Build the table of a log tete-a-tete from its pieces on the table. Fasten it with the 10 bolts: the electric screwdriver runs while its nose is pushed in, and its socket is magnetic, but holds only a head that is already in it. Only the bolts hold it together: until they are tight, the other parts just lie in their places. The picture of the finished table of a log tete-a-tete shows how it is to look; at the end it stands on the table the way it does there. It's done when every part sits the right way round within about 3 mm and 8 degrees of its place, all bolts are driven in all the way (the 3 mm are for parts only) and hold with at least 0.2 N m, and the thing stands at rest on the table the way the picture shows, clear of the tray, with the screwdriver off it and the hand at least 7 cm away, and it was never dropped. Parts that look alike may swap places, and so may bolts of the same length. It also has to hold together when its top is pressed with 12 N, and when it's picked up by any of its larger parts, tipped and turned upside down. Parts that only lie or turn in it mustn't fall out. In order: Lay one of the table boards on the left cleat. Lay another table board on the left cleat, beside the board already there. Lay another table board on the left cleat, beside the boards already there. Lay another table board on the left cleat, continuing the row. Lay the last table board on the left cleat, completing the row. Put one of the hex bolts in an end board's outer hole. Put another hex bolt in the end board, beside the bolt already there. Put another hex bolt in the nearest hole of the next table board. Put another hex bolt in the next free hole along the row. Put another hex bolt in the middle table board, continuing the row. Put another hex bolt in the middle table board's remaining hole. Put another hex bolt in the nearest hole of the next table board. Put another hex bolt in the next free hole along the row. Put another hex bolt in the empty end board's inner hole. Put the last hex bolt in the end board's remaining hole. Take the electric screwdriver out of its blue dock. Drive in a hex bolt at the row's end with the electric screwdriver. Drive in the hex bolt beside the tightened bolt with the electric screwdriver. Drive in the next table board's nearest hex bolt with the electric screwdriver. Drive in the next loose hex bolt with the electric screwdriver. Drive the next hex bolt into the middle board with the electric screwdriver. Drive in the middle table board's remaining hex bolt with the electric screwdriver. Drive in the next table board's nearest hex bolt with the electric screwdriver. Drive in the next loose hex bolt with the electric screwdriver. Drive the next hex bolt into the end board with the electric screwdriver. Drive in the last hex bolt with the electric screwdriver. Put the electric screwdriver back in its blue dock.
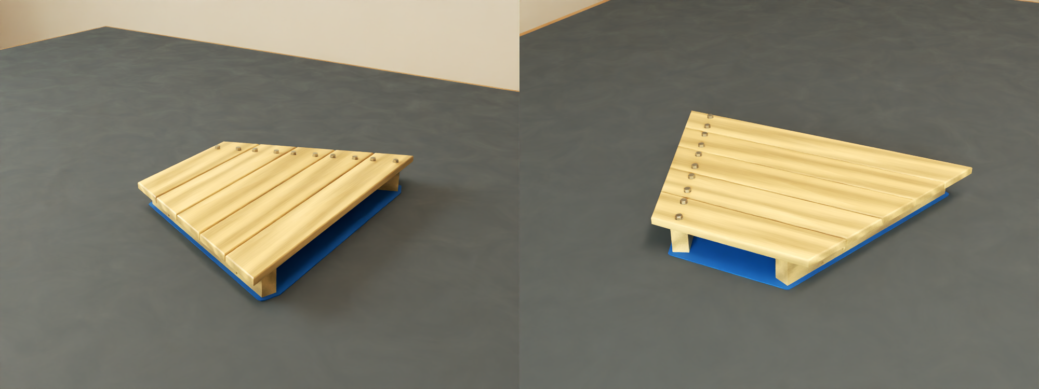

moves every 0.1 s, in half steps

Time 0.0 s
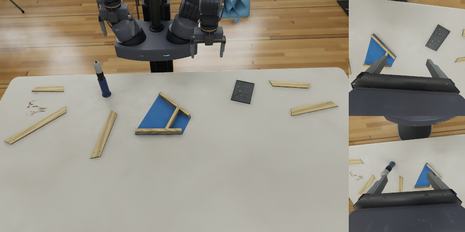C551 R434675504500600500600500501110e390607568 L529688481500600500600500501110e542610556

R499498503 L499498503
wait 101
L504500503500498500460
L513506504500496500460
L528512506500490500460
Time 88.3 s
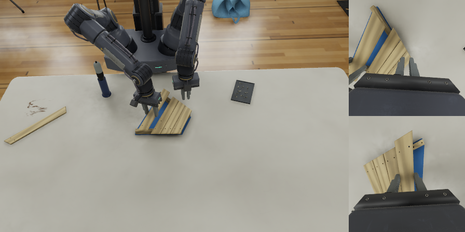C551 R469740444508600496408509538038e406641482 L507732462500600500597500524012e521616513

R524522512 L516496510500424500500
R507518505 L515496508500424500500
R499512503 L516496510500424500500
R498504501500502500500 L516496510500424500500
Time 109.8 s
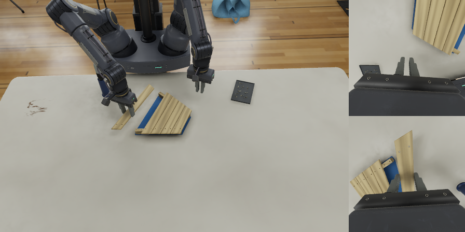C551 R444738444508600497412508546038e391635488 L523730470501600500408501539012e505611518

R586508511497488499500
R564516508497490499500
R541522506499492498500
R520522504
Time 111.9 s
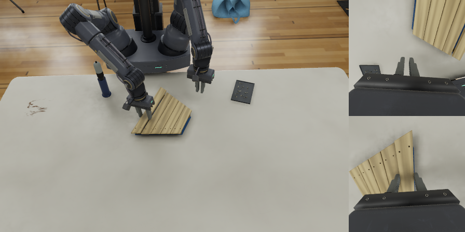C551 R459746445509600497408510539038e401641483 L523730470501600500408501539012e505611518

R501506502
R499504503
R499504503
hold
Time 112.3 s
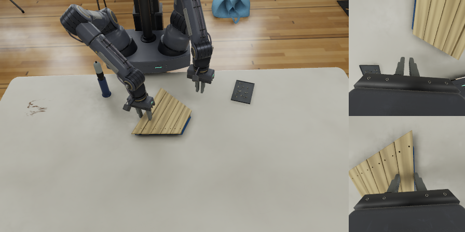C551 R460747445509600496408510539038e402642482 L523730470501600500408501539012e505611518

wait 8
R501498502500500500514
R501498502500500500510
R498500501
hold
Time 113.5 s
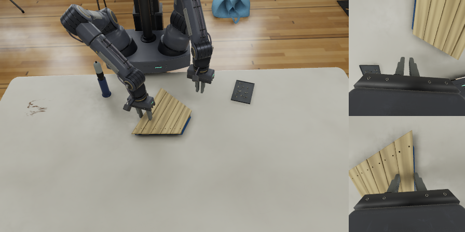C551 R460747445509600496408510539039e402642482 L523730470501600500408501539012e505611518

hold
hold
R499498503
R497492504502500508500
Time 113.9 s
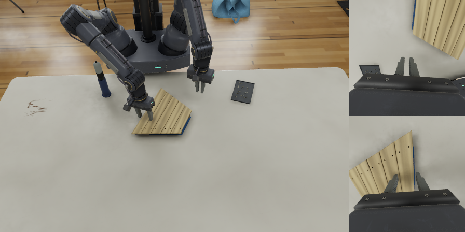C551 R460747445509600496408510539048e402642482 L523730470501600500408501539012e505611518

R496482504506500517500
R497484504505500515500
R499492503502500508464
hold
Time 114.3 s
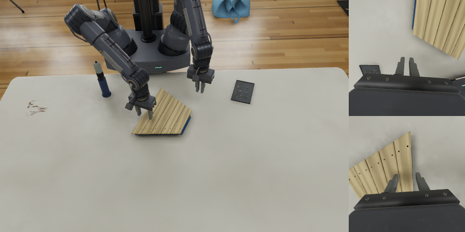C551 R459745446500600500408500539048e406641482 L523730470501600500408501539012e505611518

R499500503
R501502506
R504502512
R504502512
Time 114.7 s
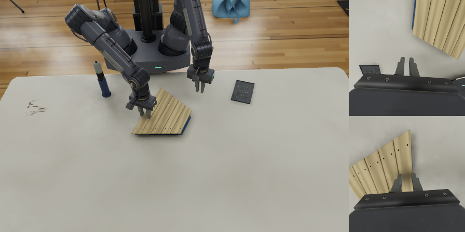C551 R460746447499600500408500539018e406641482 L523730470501600500408501539012e505611518

R503502510
R502502508
R501504506
R499504503
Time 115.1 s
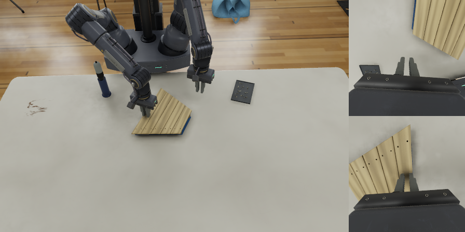C551 R460746448499600500408500539012e407641483 L523730470501600500408501539012e505611518

R498504501
R498502501
hold
hold
R499502503
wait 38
L499498503500500500497
R499494503 L506500504500504500500
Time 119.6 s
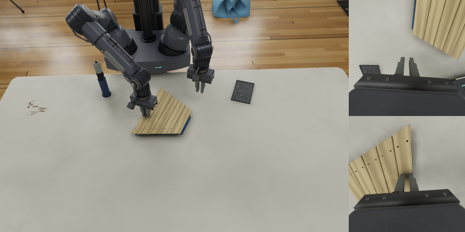C551 R460747448500600500408500539012e407641482 L523730470500600500408501539012e505611518

R499482503 L516502505500510500507
R504464500499506498500 L533502512500522500500
R510450497501514497505 L551502517500534500500
R521446492503528496500 L570506523500544500500
